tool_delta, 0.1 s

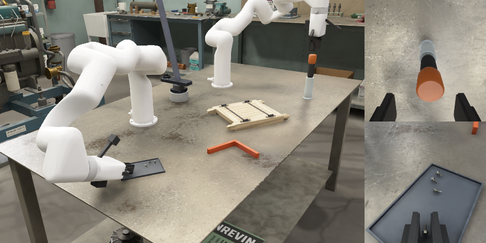R -205 568 952, 57 43 70, 77 0 -63, 11. L 637 325 1650, 0 100 0, -64 0 -77, 62. Camera 596, -1 39 92, 100 3 0

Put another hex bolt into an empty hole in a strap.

R499500502500500500489 L500500500
